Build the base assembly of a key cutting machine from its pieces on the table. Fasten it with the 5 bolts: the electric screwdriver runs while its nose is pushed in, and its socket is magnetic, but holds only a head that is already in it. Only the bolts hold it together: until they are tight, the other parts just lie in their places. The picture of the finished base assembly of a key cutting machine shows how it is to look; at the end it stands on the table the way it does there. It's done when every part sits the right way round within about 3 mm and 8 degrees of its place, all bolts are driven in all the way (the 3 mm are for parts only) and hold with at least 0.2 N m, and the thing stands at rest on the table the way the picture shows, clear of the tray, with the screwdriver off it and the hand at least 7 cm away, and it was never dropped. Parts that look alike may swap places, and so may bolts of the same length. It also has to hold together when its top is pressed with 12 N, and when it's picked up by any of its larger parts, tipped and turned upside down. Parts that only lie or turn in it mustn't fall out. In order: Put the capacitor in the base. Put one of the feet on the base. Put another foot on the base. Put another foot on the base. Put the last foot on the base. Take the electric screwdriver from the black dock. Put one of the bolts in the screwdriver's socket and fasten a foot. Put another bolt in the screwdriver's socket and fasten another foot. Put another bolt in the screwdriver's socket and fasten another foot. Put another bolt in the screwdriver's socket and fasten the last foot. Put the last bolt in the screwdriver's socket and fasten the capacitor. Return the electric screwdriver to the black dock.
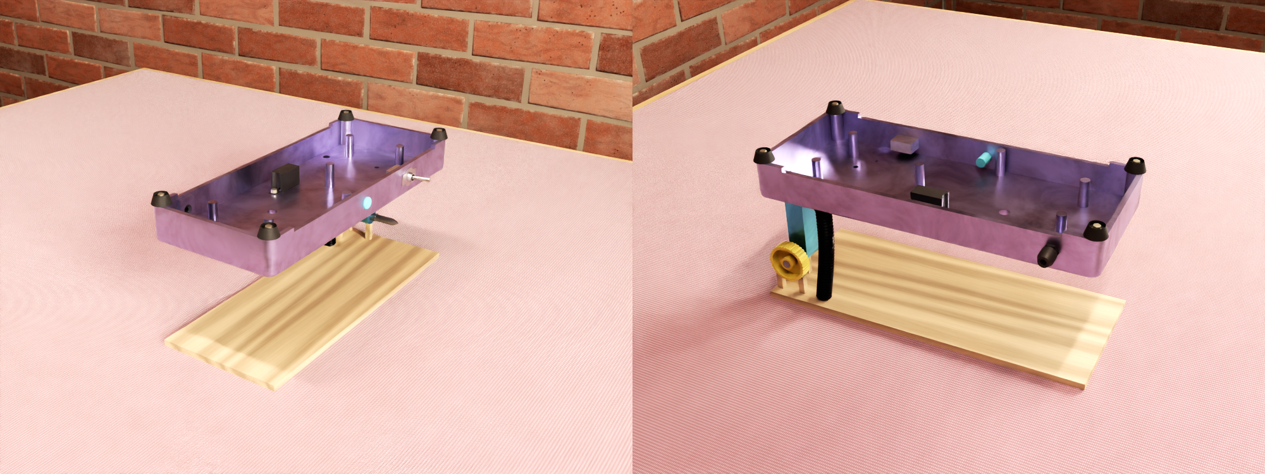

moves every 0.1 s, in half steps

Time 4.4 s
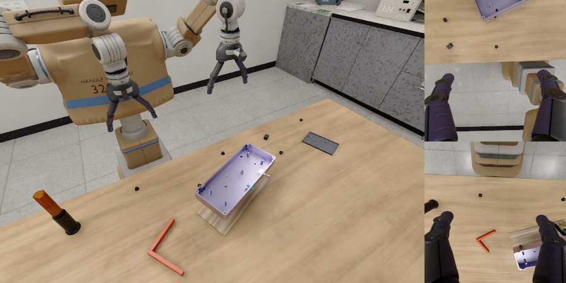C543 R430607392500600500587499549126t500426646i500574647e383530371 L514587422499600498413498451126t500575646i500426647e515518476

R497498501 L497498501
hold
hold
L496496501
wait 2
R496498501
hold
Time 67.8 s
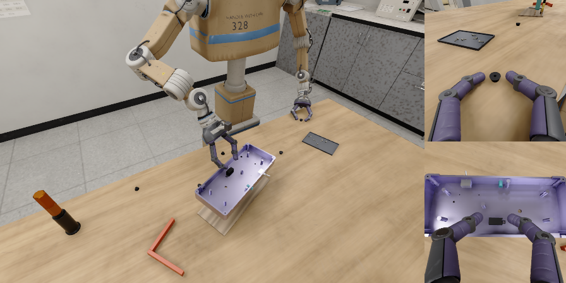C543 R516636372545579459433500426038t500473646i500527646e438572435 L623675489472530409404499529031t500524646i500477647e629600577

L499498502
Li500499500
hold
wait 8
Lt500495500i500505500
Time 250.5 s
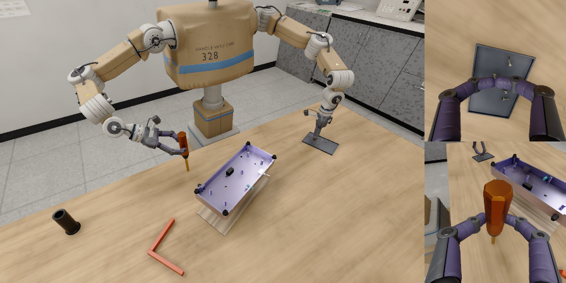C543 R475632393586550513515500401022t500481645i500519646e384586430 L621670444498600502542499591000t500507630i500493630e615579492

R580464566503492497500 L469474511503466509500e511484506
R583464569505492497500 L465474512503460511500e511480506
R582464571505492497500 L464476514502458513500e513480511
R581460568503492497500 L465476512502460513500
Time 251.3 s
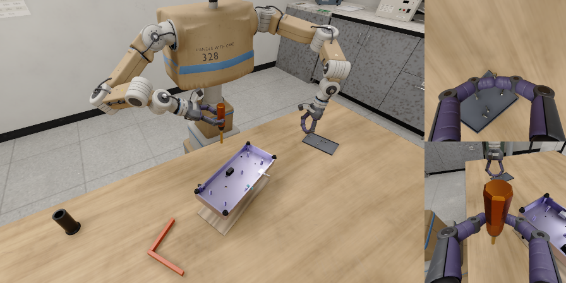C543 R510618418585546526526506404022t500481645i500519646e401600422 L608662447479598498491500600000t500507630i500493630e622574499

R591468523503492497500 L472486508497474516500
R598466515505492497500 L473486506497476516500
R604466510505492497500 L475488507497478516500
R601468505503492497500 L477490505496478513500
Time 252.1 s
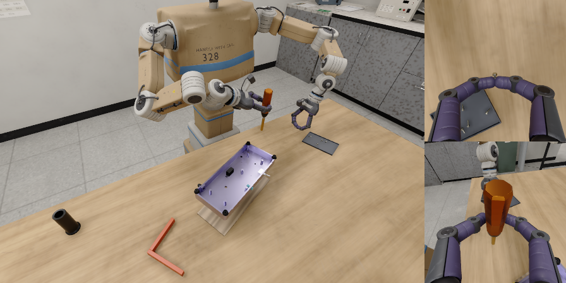C543 R553606422582542539538510408022t500481645i500519646e445599408 L598658448463592484460501592000t500507630i500493630e628578512

R593474505503494497500 L480490504494482513500
R577484504503496497500 L479490501492482512500
R556496503 L479492501492482512500
R529504501501500498500 L479492501492484512500
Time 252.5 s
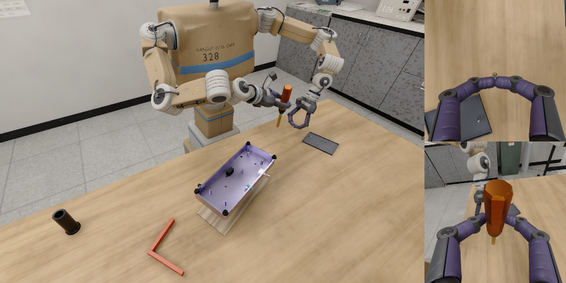C543 R568604423581540542542511410022t500481645i500519646e461593408 L595657448459587474448501586000t500507630i500493630e630581518

R509508499 L479492500492484512500
R499504497 L482492498492484512500
L482492498490484511500
L484492499491486510500
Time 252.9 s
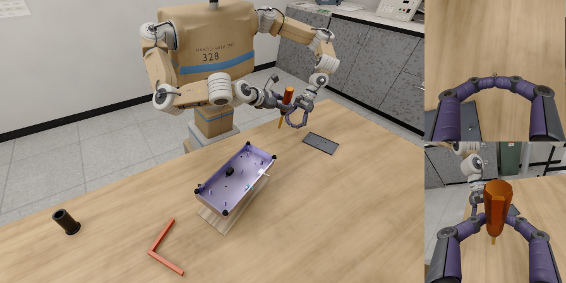C543 R569605423581540542541511410022t500481645i500519646e462593408 L592656447455582464439501579000t500507629i500493630e631583525

L484492499491486510500
L484492499491486510500
L484492497491486510500
L484494497489486509500
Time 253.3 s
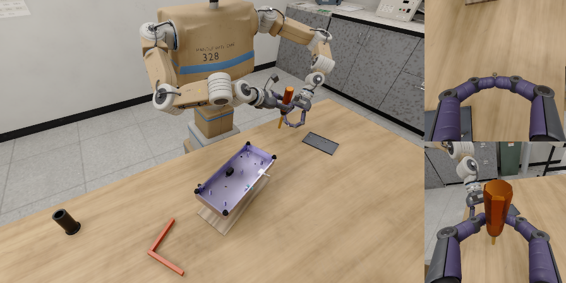C543 R569605423582540542541511410022t500481645i500519646e462594408 L589655446454576455431502573000t500507629i500493630e631586530

L484494497489488509500
L484492497489488509500
L485492495489488509500
L485494495489486509500
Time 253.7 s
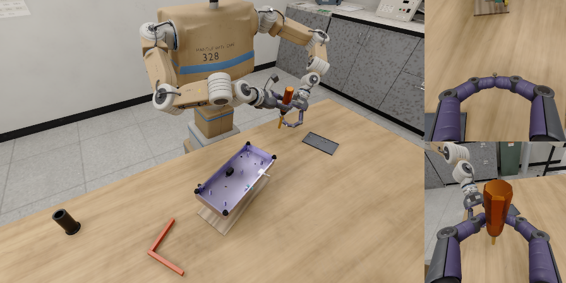C543 R569605423582540542541511410022t500481645i500519646e462594408 L586654445454569445425502566000t500506629i500493630e631588535

L487494496489486509500
L487492496487488506500
L487492496487488506500
L485494495487488506500
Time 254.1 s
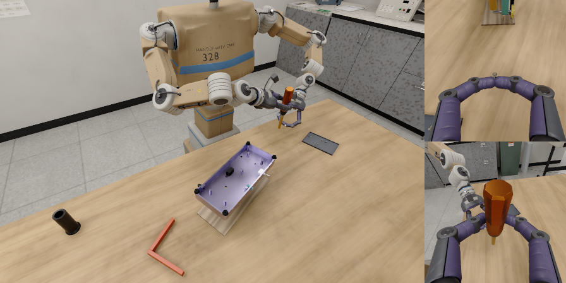C543 R569605423582540542541511410022t500481645i500519646e462594408 L584653444456562435419503558000t500506629i500493630e630591540

L485494495487488506500
L487494494487488506500i500507496
L487494494487490506500
L487494494488490505500
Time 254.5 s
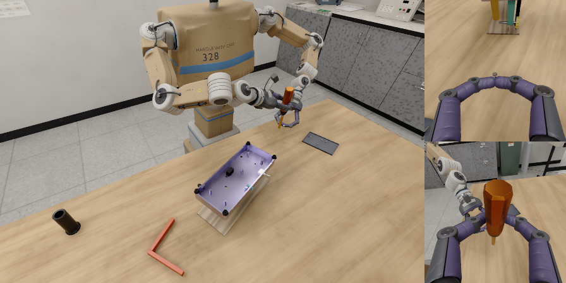C543 R569605423582540542541511410022t500481645i500519646e462593408 L582652442458554427414504552000t500506629i500493630e629594543

L487494494488490505500
L487494494488490505500
L489494494488490505500
L489494494488490505500
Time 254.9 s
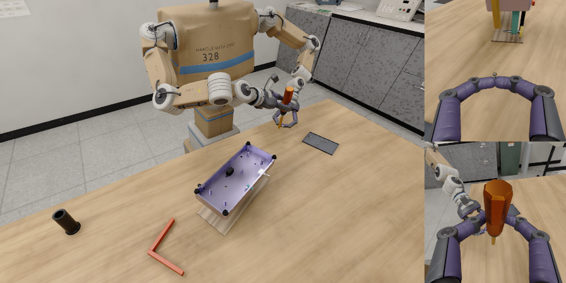C543 R569605423582540542541511410022t500481645i500519646e462593408 L580651441462547420411505545000t500506629i500494630e627598545

L489494494487490506500
L488496492487490506500
L488496492488488505500
L488494492486488504500
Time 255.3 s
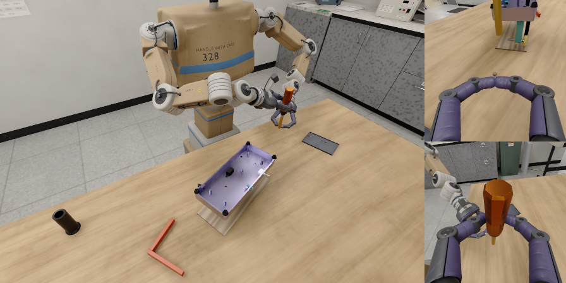C543 R569605423582540542541511410022t500481645i500519646e462593408 L578650439467538414408504538000t500506629i500494630e624602546

L488492492486490504500
L489494490484490503500
L489494490484488503500
L488494492486488504500
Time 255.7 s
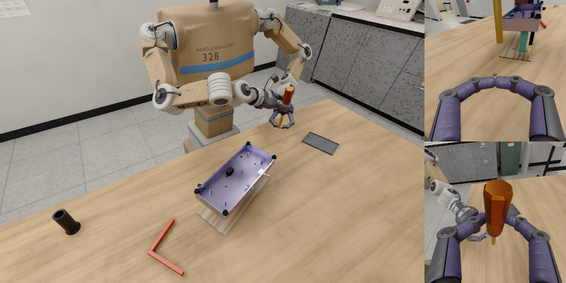C543 R569605423582540542541511410022t500481645i500519646e462593408 L577649437472528408405505530000t500506629i500494630e620608547

L488494492487488502500
L489496490485490501500
L487496489484490503500
L489496490484488503500
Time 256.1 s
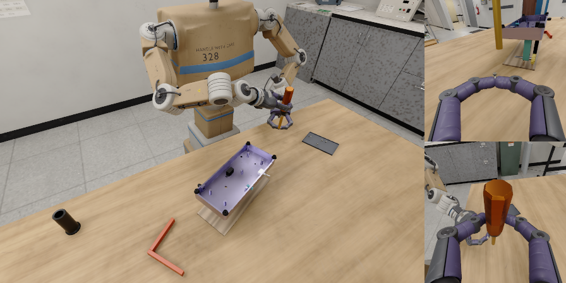C543 R569605423582540542541511410022t500481645i500519646e462593408 L575649435479518404403506523000t500506629i500494630e614614546

L489494490483488501500
L489494488483488501500
L489494488483488501500
L489494488483488501500
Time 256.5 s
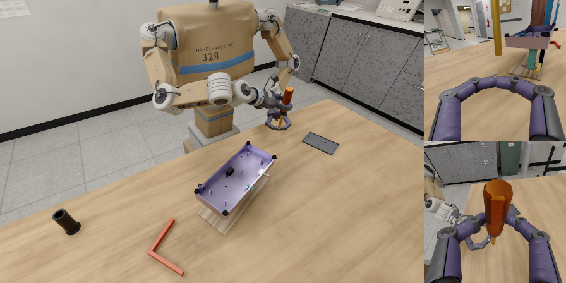C543 R569605423582540542541511410022t500481645i500519646e462593408 L573648432487506401401507514000t500506629i500494630e607621545

L487494489483488501500
L489496490485488501500
L489494488483490501500
L489494488484490499500
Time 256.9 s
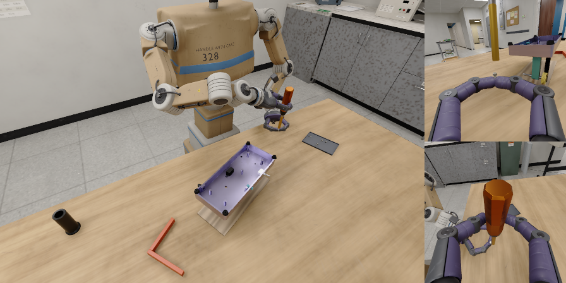C543 R569605423582540542541511410022t500481645i500519646e462593408 L571647430494494400400507506000t500506629i500494630e599627543

L489496488484488499500
L491496489485490499500
L490494491487492500500e463510478
L492494491487492500500
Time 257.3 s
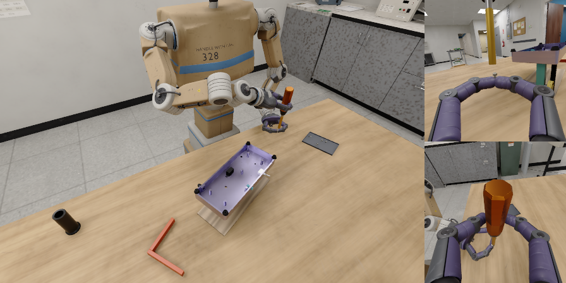C543 R569605423582540542541511410022t500481645i500519646e462593408 L570646428501484401400508498000t500506629i500494630e590630539

L492496493489492501500i500507495
L493498496
hold
hold
hold
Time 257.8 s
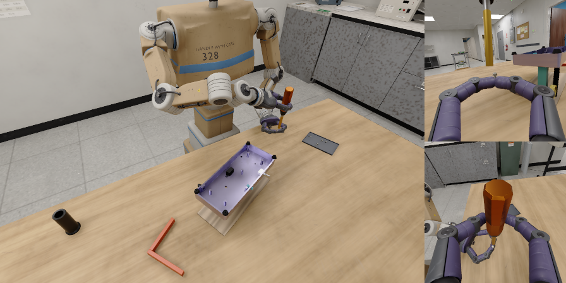C543 R569605423582540542541511410022t500481645i500519646e462593408 L569647427504481402400507495000t500506629i500494630e586632537

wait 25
L501496503498500499500
L504494506
L506492506497500501500
L507488504
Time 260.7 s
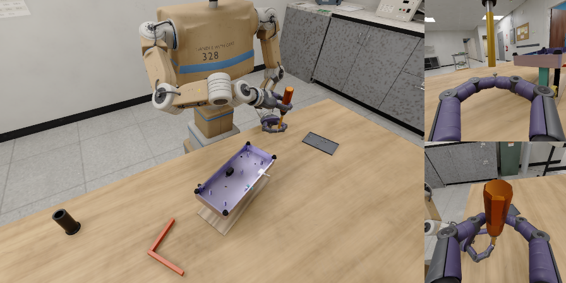C543 R569605423582540542541511410022t500481645i500519646e462593408 L570646427504480402400507495000t500506629i500494630e586632538

L503488503498500499500
L499488502
L497490501
L498490499
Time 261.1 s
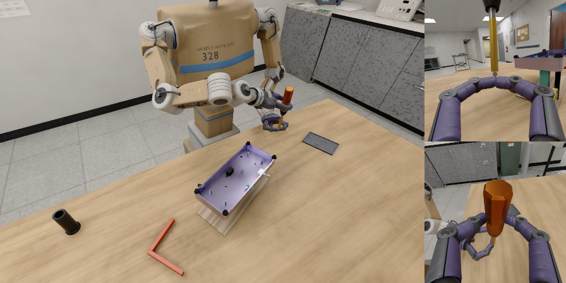C543 R569605423582540542541511410022t500481645i500519646e462593408 L571644427504479402400507495000t500506629i500494630e587631538

L500490500
L499490502502500501500
L499490502504500501500
Ri500461478 L497492501508500501500
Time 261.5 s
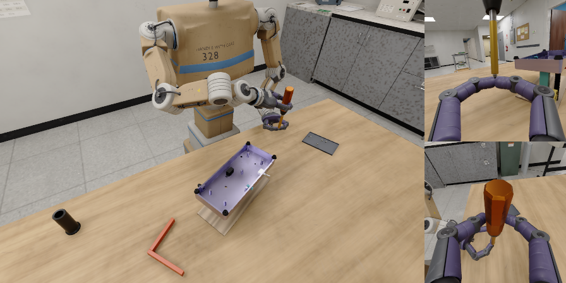C543 R569605422582539542541511410022t500481645i500519646e462593408 L571643427504481402400506495000t500506629i500494630e588631539

L498494499511500499500
L497494501510500501500
L497494501508500501500
L499496502506500500500i500508495
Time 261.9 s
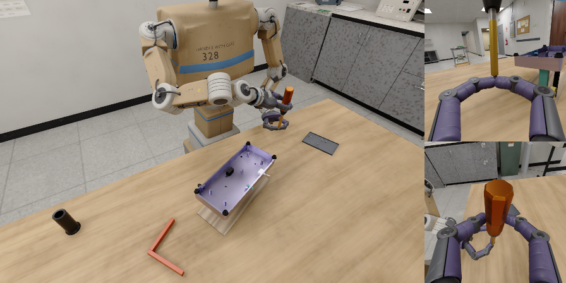C543 R569605422582539542541511410022t500481645i500519646e462593408 L571643427504488401400506495000t500506629i500493630e591630540

hold
hold
L497496501
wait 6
Lt500497498
R497498503500498500500 L499496502500502500500
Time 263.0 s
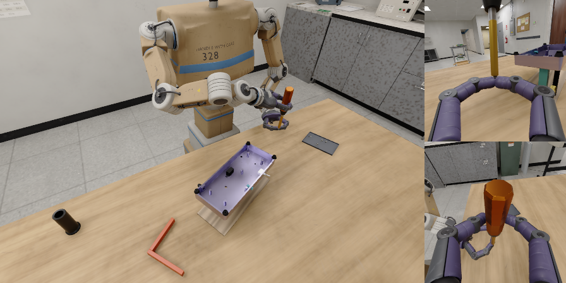C543 R568605423581540542541511410022t500481645i500519646e462593408 L571643427504489401400506495000t500507629i500494630e591630540

R497498501500496500500 L499496502499508502500
R499498502501494498500 L500496500501516503500
R499496502499492497500 L500496500501524504500
R500496500499490497500 L499496502501530504500
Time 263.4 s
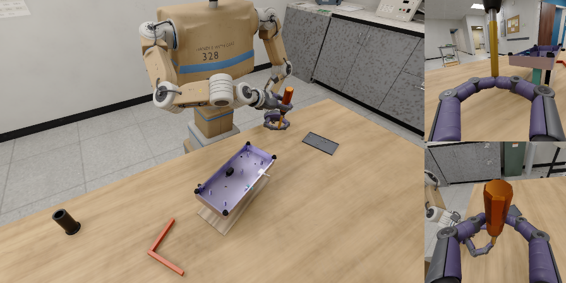C543 R568605423580539546546511412022t500481645i500519646e463591408 L570643427491489401400504508000t500507629i500494630e596627540

R499496502499490497500 L499496502503534505500
R499496502499488497500 L502498501503536505500e555464486
R497496501499488497500 L500498500502536507500
R498496499501488498500 L500498500503536505500
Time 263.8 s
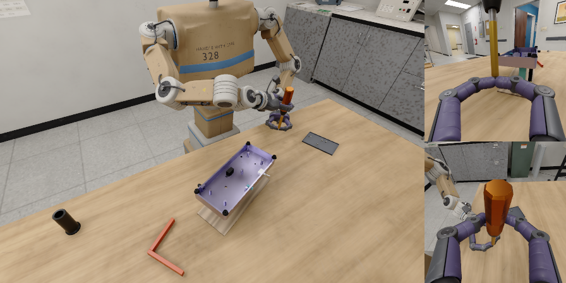C543 R568605423576538553553510416022t500481645i500519646e466587407 L570643427468490406405499532000t500507630i500494630e606621539

R497496501501490498500 L499498502503536505500
R497494501498490499500 L501496503503534505500
R497496501498488499500e520460496 L500498500502534507500
R497496501499488497500 L500496500503534505500
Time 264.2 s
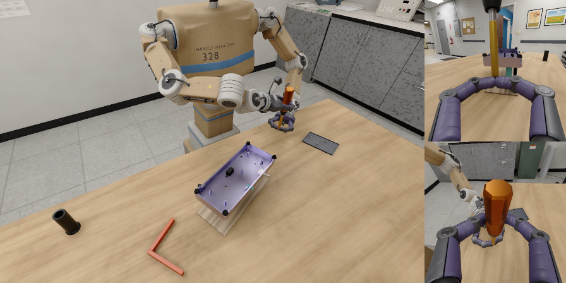C543 R568606423572538559560509421022t500481645i500519646e470581407 L570643427446489416416495554000t500507630i500494630e612616534

R498496499499490497500 L500496500501532504500
R497494501499492497500 L500496500504526501500
L497496501510516495500
L497496501517506487500t500496497
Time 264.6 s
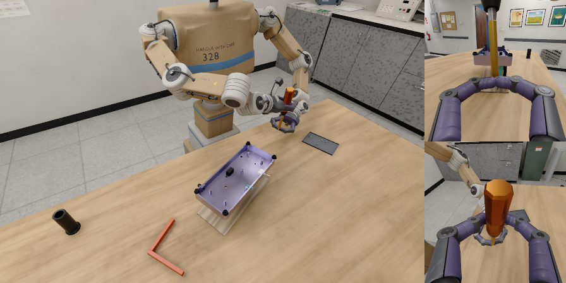C543 R569605422570537562564508423022t500481645i500519646e473577407 L570643426434494425425493566000t500507630i500494630e615612529

L497496503520502483500i500507496e529460495
L497494501518502485500
R495496503 L497494501515502486500
L497496501512502489500
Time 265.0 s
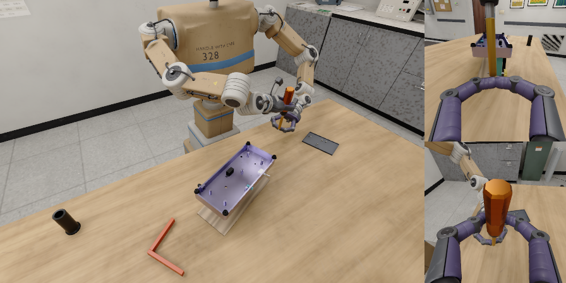C543 R568605422570537562564508423022t500481645i500519646e473576407 L570643426433510426425493566000t500506629i500496629e621605529

Lt500496498
L497496501503500497500t500496498
hold
Lt500496498
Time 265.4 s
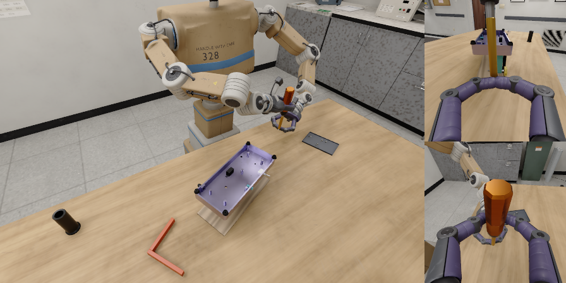C543 R568605422570537562564508423022t500481645i500519646e473576407 L570643426434513426425493566000t500506629i500495629e622603529

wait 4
L497498501i500505497
Lt500497499i500504498
Lt500498499
L497500501i500503498
Lt500498499i500503499
L497502503
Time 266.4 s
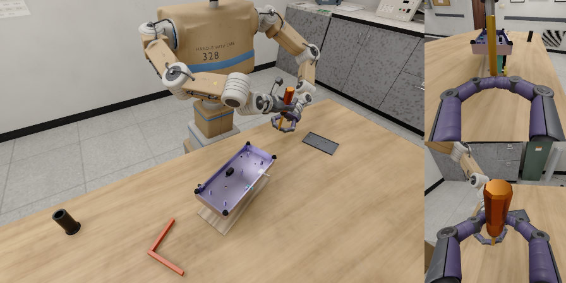C543 R568605422570537562564508423022t500481645i500519646e473576407 L570643427434513426425492566000t500506629i500495630e622603529

L499504504
L499506504
L499508502
L497512503
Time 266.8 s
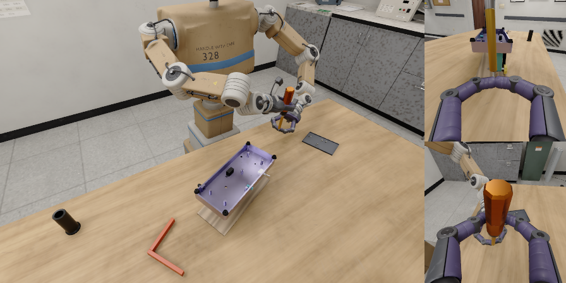C543 R568605422570537562564507423022t500481645i500519646e473576407 L571645427434513426425493566000t500506630i500495630e621604529

L497512503t500498499
L497510503
hold
L497500501
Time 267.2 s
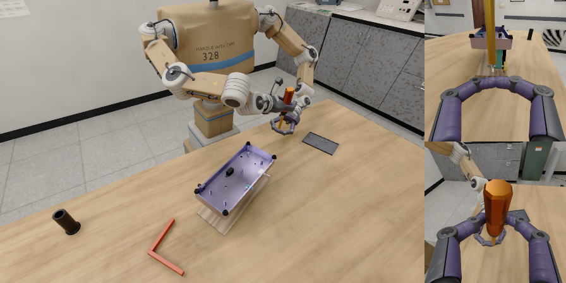C543 R568605422570537562564508423022t500481645i500519646e473576407 L571648427434513426425493566000t500506630i500495630e620605529

hold
hold
hold
hold
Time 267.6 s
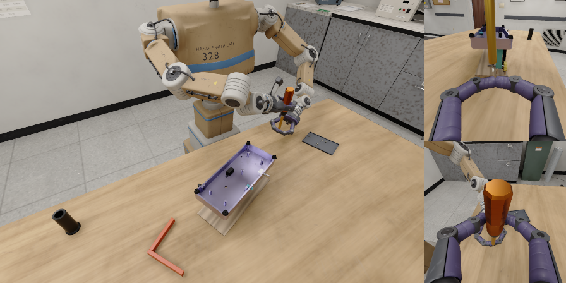C543 R568605422570537562564508423022t500481645i500519646e473576407 L571648427434513426425493566000t500506630i500495630e620605529

hold
hold
hold
hold
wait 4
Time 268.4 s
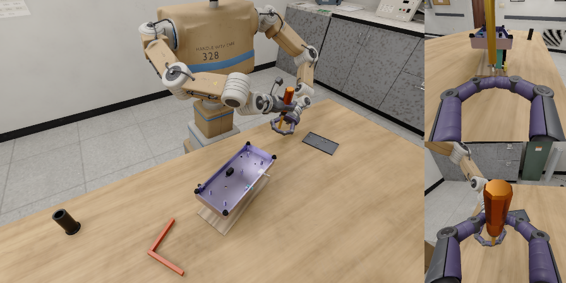C543 R568605422570537562564508423022t500481645i500519646e473576407 L571648427434513426425493566000t500506630i500495630e620605529

hold
hold
hold
hold
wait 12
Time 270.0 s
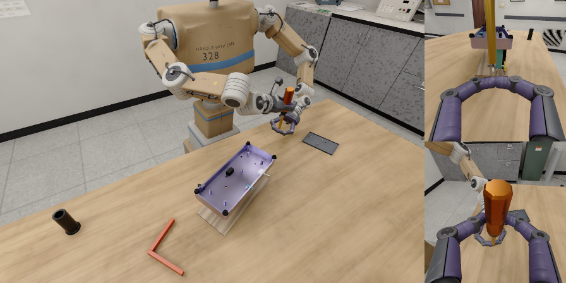C543 R568605422570537562564508423022t500481645i500519646e473576407 L571648427434513426425493566000t500506630i500495630e620605529

hold
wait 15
R493494502
R485490495500502500500 L503498503496494492500
R473486485499506502500e469502486 L511500506488488484500i500502499
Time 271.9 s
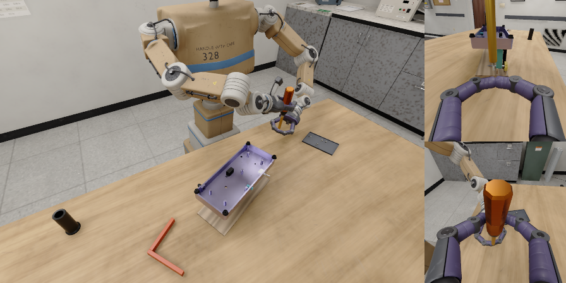C543 R568605422570537561563508423022t500481645i500519646e472576407 L571648427435514425424494565000t500506630i500495630e621605529

R454478468497510503500 L518504510482480471500
R435470454497514503500 L525506512477470461500
R424462444497518503500e416494473 L534508513474462450500t500500499i500501499
R419462440497518503500 L541510515476456444500t500503500i500497500
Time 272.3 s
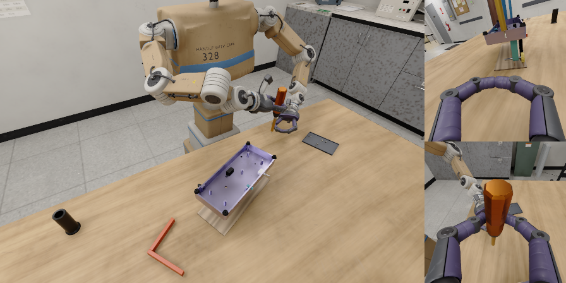C543 R557600412575540553555507417022t500481645i500519646e458578402 L577649429454516412416524548000t500506630i500495630e620607537

R415462437495518503500 L543512516481452441500t500504500i500495500e477528526
R415470437495518503500 L544514514487452443500t500505501i500494501
R415478432497520503500e421480491 L544514512495450444500
R415486431497520503500 L546514513505448447500
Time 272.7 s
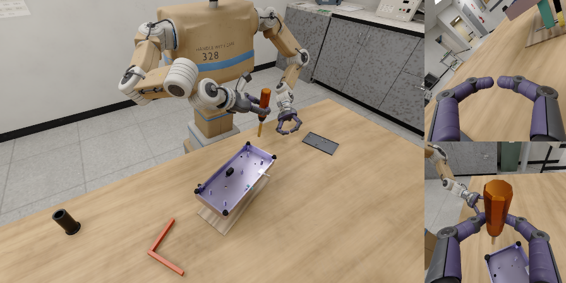C543 R540595398580544541543506410022t500481645i500519646e440575399 L587652432493518402423562517005t500511630i500490630e615614542

R417492433495518503500 L546512513513448454500t500501500
R416494435495518503500e438480503 L548512513520450458500t500502499i500498500
R417496433497518503500 L553514513531450462500
R417496433497518503500 L557512512542452467500t500502500i500498500
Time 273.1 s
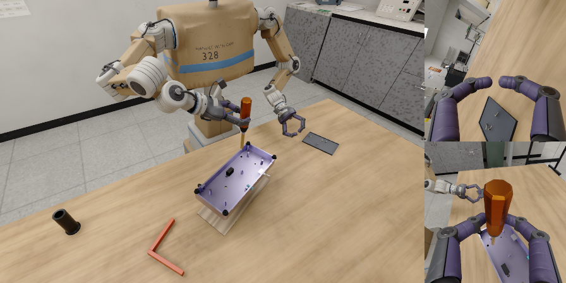C543 R523594383584546528530504405022t500481645i500519646e426571400 L598655434533527410443582504009t500513630i500488631e604622539

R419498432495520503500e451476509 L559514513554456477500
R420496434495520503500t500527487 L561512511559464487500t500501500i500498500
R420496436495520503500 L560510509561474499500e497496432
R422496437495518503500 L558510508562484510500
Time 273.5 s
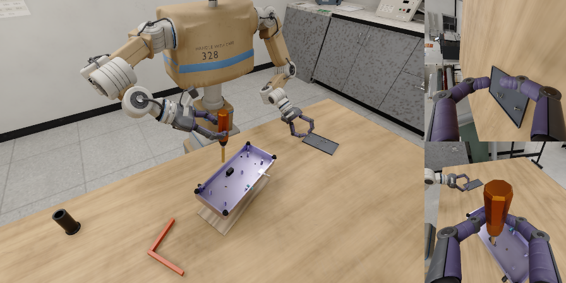C543 R506594368586548515516501401022t500481645i500519646e416567403 L611660437556553437449583525012t500515630i500486631e599624528

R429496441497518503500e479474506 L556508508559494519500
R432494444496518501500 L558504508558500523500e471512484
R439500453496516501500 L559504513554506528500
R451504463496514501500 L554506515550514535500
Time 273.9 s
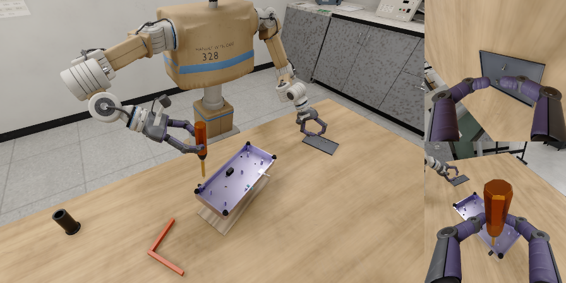C543 R491594355587549503504499400022t500481645i500519646e411563404 L622662438547581465439558554013t500515630i500486631e595626523

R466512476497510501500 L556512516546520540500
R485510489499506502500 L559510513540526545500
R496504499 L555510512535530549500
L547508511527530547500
